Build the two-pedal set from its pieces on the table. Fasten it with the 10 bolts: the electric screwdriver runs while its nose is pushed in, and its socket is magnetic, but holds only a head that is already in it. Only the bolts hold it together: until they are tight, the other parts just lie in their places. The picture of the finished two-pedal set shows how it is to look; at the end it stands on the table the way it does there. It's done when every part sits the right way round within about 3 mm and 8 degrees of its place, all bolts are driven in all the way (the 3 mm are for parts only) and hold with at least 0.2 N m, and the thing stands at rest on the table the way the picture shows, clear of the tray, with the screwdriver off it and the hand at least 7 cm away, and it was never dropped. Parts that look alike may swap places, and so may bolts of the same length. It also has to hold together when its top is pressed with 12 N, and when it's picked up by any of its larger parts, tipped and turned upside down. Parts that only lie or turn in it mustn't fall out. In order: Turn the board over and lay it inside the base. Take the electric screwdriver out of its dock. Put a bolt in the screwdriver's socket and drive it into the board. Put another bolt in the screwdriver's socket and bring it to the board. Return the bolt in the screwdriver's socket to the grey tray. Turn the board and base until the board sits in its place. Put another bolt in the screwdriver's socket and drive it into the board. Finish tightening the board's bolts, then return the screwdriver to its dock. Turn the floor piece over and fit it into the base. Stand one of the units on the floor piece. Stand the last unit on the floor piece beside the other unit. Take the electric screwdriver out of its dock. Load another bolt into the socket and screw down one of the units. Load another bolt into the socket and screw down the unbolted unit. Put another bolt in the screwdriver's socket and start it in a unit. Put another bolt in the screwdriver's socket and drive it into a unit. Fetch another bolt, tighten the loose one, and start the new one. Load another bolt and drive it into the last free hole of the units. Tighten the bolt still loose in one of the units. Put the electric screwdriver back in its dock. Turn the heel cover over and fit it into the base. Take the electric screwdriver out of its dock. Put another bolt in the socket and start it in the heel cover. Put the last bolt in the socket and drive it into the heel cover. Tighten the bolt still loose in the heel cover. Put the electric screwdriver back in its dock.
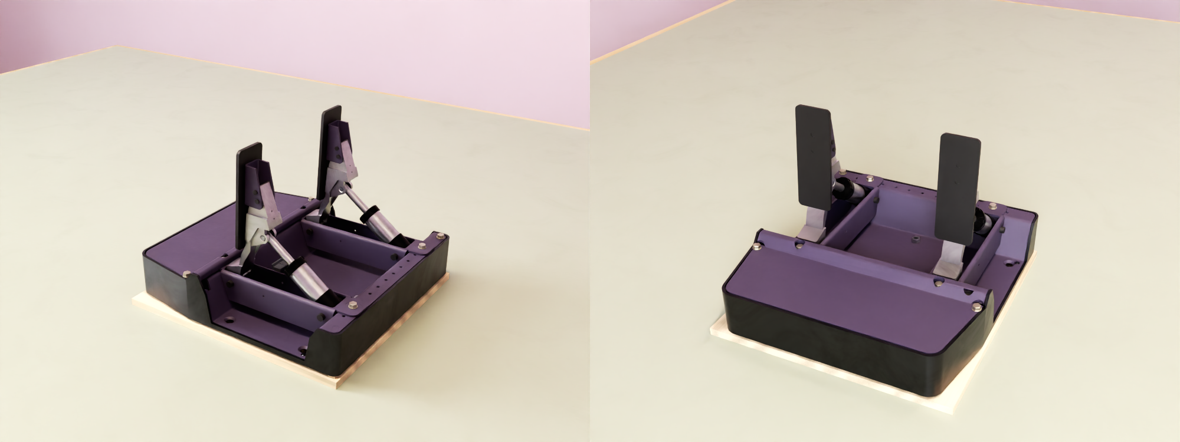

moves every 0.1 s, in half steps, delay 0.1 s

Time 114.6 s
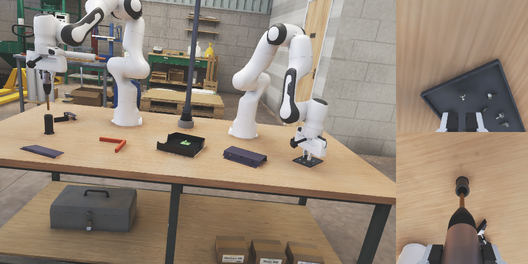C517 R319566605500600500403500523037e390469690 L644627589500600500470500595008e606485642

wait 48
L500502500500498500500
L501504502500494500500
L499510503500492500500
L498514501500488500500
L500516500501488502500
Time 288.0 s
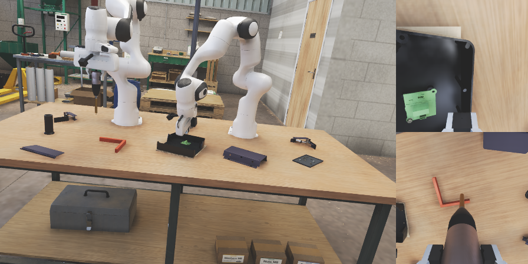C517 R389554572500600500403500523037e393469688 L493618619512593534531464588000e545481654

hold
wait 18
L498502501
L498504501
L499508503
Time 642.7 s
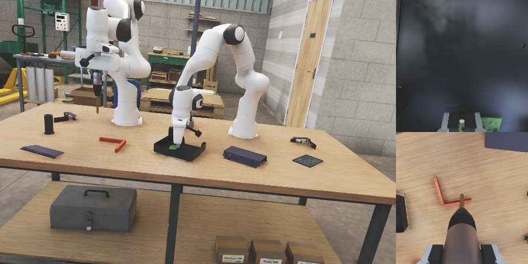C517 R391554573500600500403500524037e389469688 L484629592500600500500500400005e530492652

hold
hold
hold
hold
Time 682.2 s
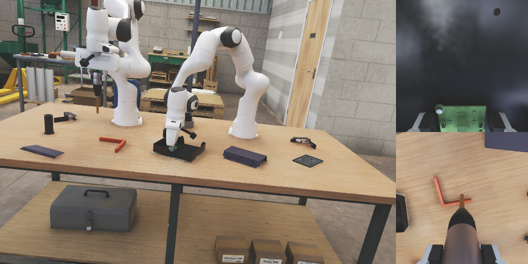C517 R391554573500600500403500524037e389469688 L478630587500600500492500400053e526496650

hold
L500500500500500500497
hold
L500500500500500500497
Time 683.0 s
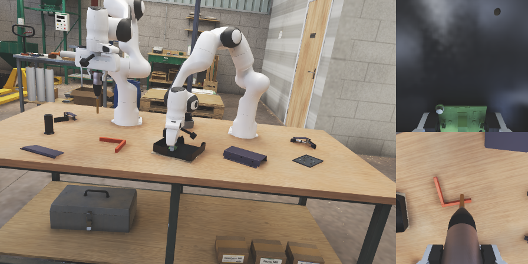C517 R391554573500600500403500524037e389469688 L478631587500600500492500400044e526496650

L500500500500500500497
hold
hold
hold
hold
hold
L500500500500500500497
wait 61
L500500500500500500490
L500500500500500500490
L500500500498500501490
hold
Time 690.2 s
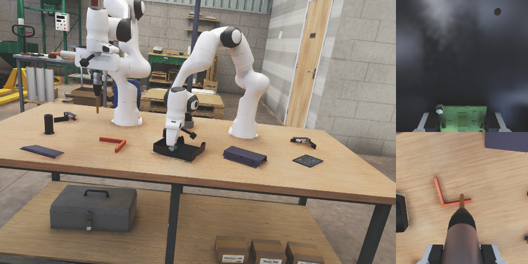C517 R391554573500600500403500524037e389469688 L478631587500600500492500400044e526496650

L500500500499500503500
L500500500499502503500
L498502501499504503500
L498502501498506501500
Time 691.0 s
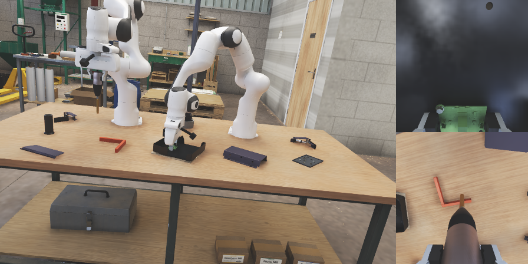C517 R391554573500600500403500524037e389469688 L478630587499600499484499401044e527496650

L498502501498512501500
L498502501498512501500
L498502501501512502500
L498502501501512502500
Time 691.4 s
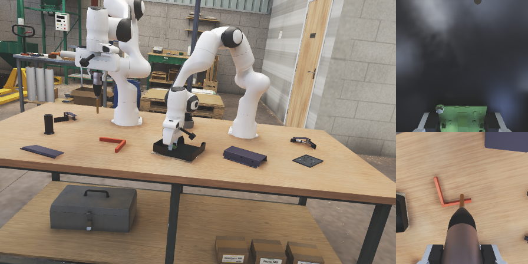C517 R391554573500600500403500524037e389469688 L478630588499600499475499403044e527496649

L498502501499512503500
L498502501498512501500
L500502500498508501500
L500502500498506501500
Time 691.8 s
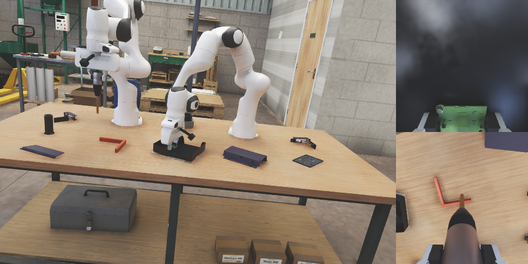C517 R391554573500600500403500524037e389469688 L477630588499600499467499406044e528495649

hold
hold
hold
hold
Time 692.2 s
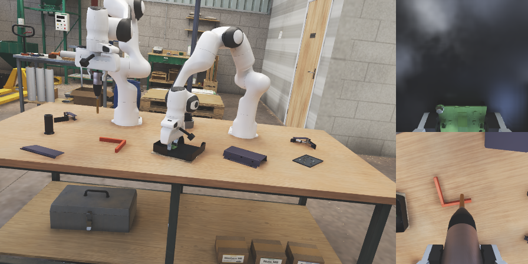C517 R391554573500600500403500524037e389469688 L477630588499600499465499406044e528495649

hold
hold
hold
hold
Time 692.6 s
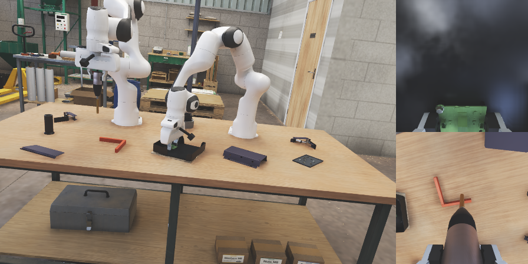C517 R391554573500600500403500524037e389469688 L477630588499600499465499406044e528495649

hold
hold
hold
hold
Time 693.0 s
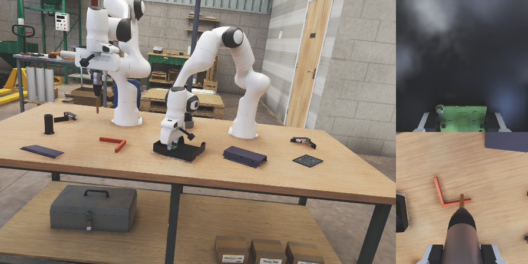C517 R391554573500600500403500524037e389469688 L477630588499600499465499406044e528495649

hold
hold
hold
hold
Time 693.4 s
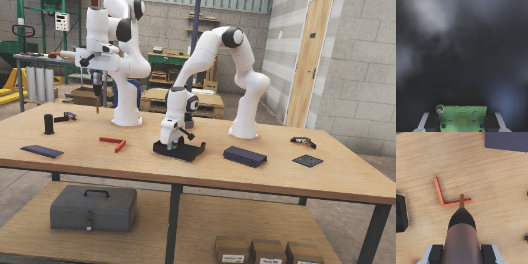C517 R391554573500600500403500524037e389469688 L477630588499600499465499406044e528495649

hold
hold
hold
hold
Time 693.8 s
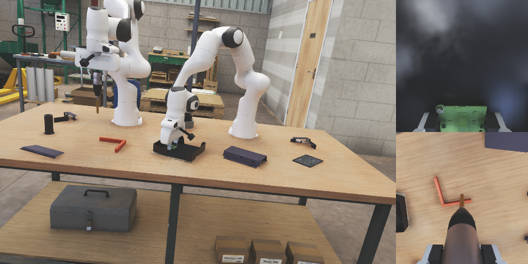C517 R391554573500600500403500524037e389469688 L477630588499600499465499406044e528495649

hold
hold
hold
hold
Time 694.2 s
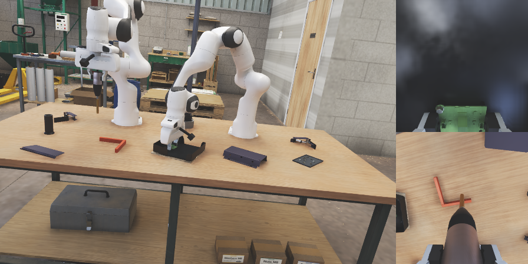C517 R391554573500600500403500524037e389469688 L477630588499600499465499406044e528495649

hold
hold
hold
hold
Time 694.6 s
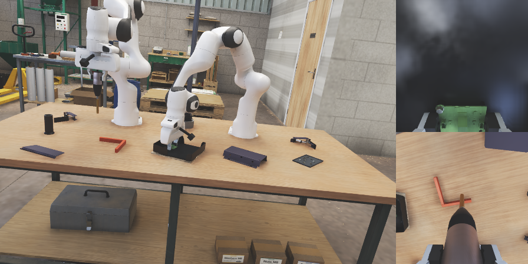C517 R391554573500600500403500524037e389469688 L477630588499600499465499406044e528495649

hold
hold
hold
hold
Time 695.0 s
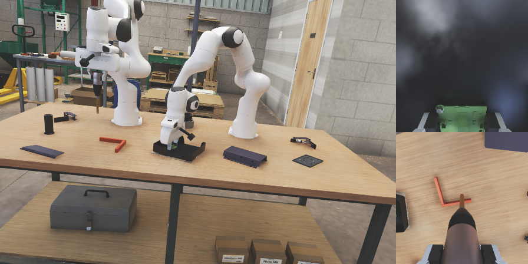C517 R391554573500600500403500524037e389469688 L477630588499600499465499406044e528495649

hold
hold
hold
hold
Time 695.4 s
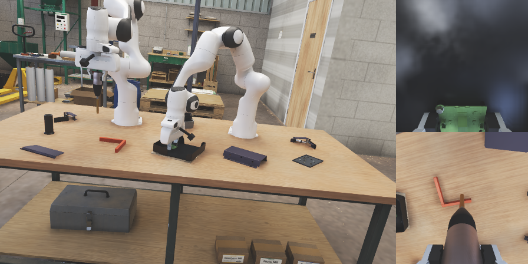C517 R391554573500600500403500524037e389469688 L477630588499600499465499406044e528495649

hold
hold
hold
hold
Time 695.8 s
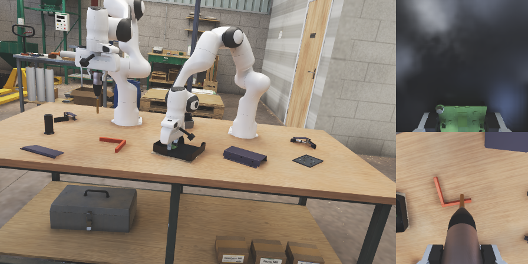C517 R391554573500600500403500524037e389469688 L477630588499600499465499406044e528495649

hold
hold
hold
hold
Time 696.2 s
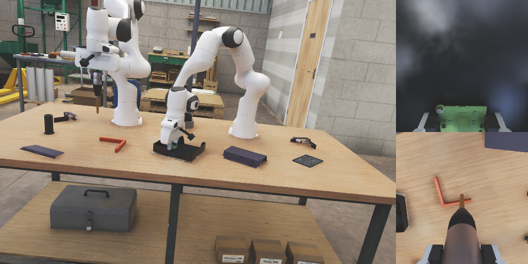C517 R391554573500600500403500524037e389469688 L477630588499600499465499406044e528495649

hold
hold
hold
hold
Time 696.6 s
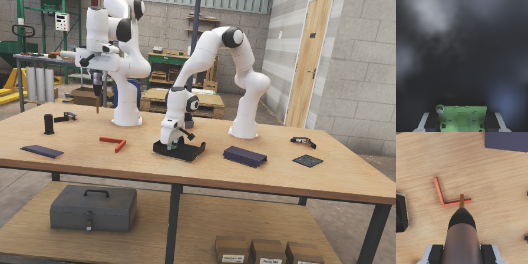C517 R391554573500600500403500524037e389469688 L477630588499600499465499406044e528495649

hold
hold
hold
hold
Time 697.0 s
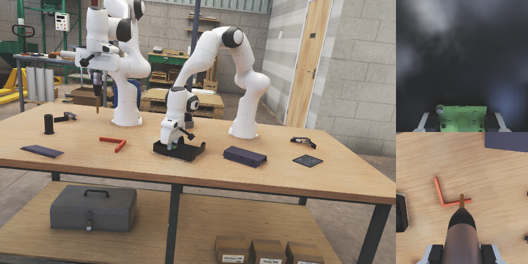C517 R391554573500600500403500524037e389469688 L477630588499600499465499406044e528495649

hold
hold
hold
hold
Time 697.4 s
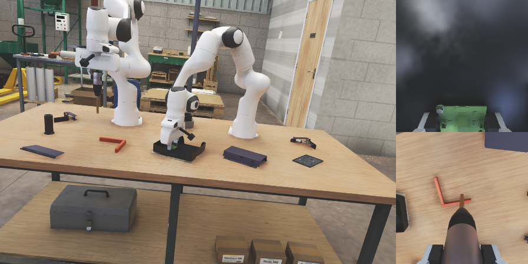C517 R391554573500600500403500524037e389469688 L477630588499600499465499406044e528495649

hold
hold
hold
L500502500501500502506
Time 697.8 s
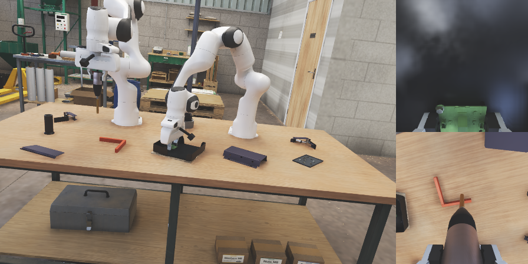C517 R391554573500600500403500524037e389469688 L477630588499600499465499406044e528495649

hold
hold
hold
L500502500498500501514
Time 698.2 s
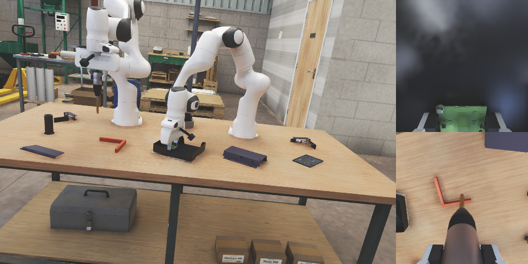C517 R391554573500600500403500524037e389469688 L477630588498600500465499406044e528495648

L500502500498500501510
L501500502
hold
hold
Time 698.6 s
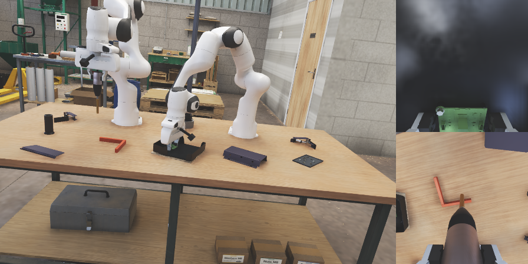C517 R391554573500600500403500524037e389469688 L477631588498600499465498406054e528495648

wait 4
L500498500
L500496500
L500494500
L500490500
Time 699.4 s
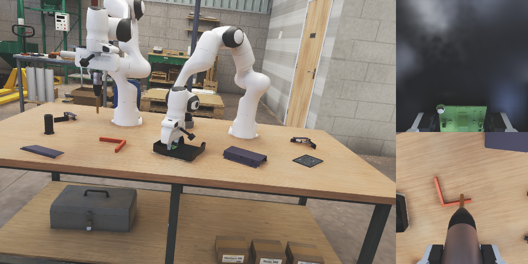C517 R391554573500600500403500524037e389469688 L477630588498600499465498406054e528495649

L499480498
L499468498
L500460500
L500456500
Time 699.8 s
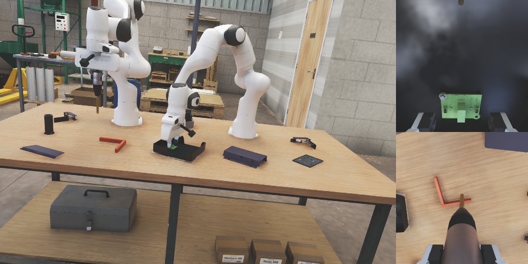C517 R391554573500600500403500524037e389469688 L477625588498600499465498406054e530493650

L500458500
L499462498
L500474500
L500482500
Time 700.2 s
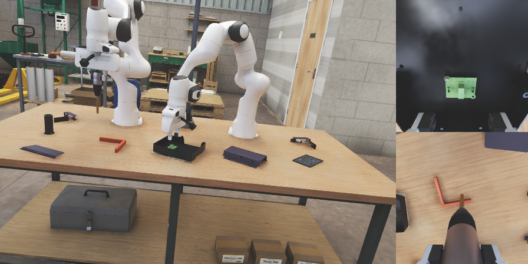C517 R391554573500600500403500524037e389469688 L477617588497600499465498406054e535488653

hold
hold
hold
hold
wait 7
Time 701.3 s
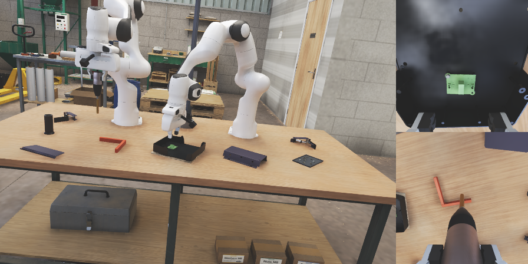C517 R391554573500600500403500524037e389469688 L477615588498600499465498406054e536487654

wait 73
L503500501500498500497
L511500500502494499500
L528500501502484499500e503494509
L548502498500472500497
L563502499500464500500
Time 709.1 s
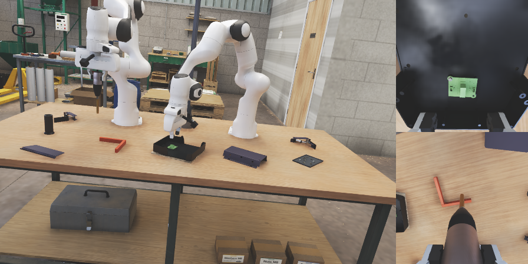C517 R391554573500600500403500524037e389469688 L480615588498600500471499404051e536486654

L575502497500456500497
L582502499502452499500
L585504500502452499497
L584504498502452499500
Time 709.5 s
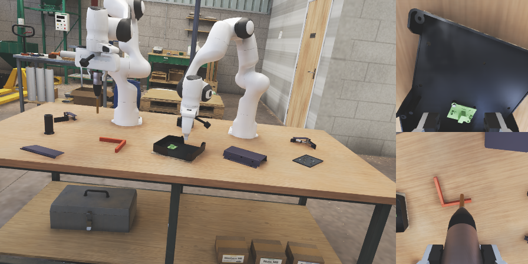C517 R391554573500600500403500524037e389469688 L496616588498600499502499400045e541483656

L585504500502450499497
L586504498502450499500
L587504501502452499497
L587504501501452497500
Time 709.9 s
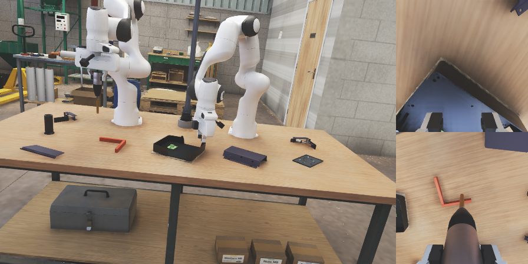C517 R391554573500600500403500524037e389469688 L514616588498600499538500408039e547479656

L587506501501452497497e518492502
L587506499500452500500
L589504499500452500497
L588502497502450499500
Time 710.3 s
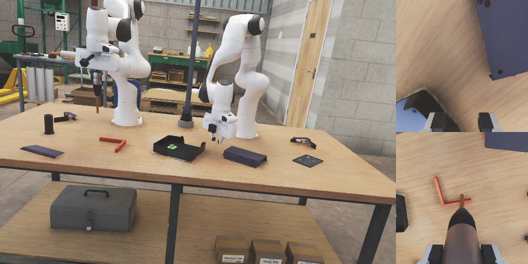C517 R391554573500600500403500524037e389469688 L533617588498600499569501428033e552477656

L586504498502450499497
L587508499502452499500
L589508501501452497497
L587506499499450498500
